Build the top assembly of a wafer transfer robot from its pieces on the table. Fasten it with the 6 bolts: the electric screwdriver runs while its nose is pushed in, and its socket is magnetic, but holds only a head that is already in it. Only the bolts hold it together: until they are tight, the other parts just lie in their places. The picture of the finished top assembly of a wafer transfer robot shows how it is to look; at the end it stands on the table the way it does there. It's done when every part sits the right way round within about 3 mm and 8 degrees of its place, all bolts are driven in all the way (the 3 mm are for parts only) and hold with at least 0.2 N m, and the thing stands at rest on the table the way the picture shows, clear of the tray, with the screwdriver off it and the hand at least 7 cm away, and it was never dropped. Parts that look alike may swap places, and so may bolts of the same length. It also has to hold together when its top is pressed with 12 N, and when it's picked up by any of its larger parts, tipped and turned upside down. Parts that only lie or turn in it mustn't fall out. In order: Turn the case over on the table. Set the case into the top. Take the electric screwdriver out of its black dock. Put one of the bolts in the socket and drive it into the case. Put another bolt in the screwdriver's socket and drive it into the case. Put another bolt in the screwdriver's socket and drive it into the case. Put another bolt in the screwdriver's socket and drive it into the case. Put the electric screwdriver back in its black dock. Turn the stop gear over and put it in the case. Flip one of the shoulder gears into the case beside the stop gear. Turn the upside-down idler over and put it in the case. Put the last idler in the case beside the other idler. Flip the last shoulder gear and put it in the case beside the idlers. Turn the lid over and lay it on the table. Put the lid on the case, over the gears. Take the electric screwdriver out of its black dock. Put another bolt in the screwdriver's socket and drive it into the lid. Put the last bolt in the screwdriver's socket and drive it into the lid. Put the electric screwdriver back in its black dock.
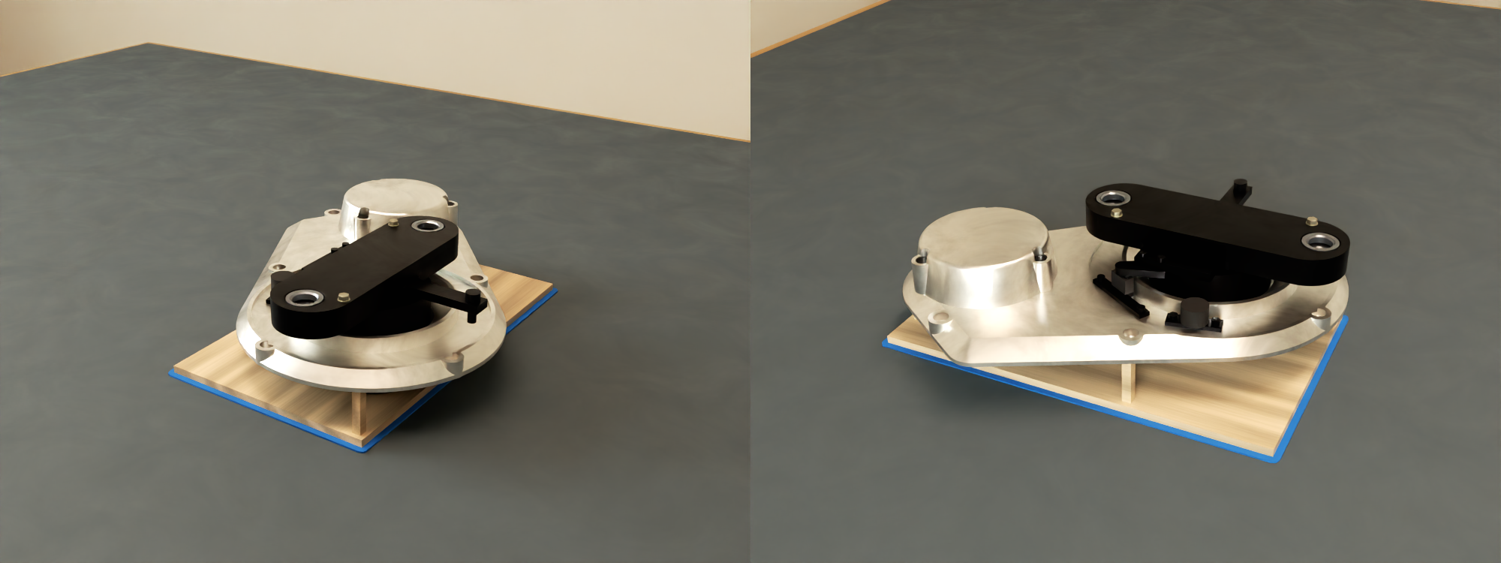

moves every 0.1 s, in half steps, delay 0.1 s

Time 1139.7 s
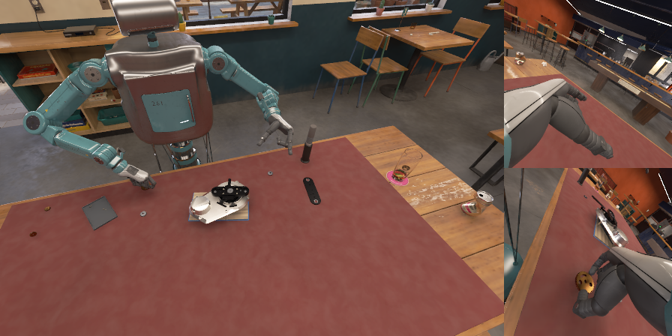C545 R381706423501600500597499477022t517521607i517572608m506545563e291638448 L522633407464537415408498539070t516512623i515398625m506457574e521645524

Lt500491501i500503500
Lt500485501i500509500
Lt500485499i500510500
Lt500487494
Lt500488486i500507491
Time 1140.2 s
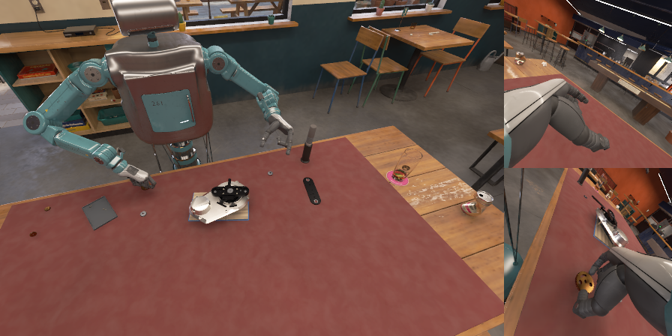C545 R381706423501600500597499477022t517521607i517572608m506545563e291638448 L522633407464537415408498539052t516499624i515408626m506457574e521645524

Lt499491486i500510484
Lt500495498i500505498
Lt500492499i501509496m500500497
Lt501487497i502513496
